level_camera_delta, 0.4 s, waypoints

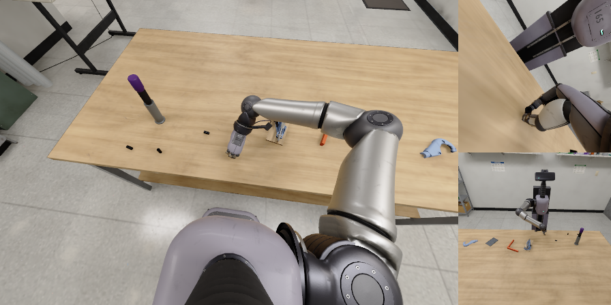R 16 544 257, -20 98 8, -33 1 -94, 2, tips 13 29 105, 13 49 106, 6 38 53, -9 36 47. Base. Head 8 64. Camera 568, 0 90 44, 100 0 0

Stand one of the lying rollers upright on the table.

R496496501487517470498t501510497i502487496m500500500r500500500 B500500500
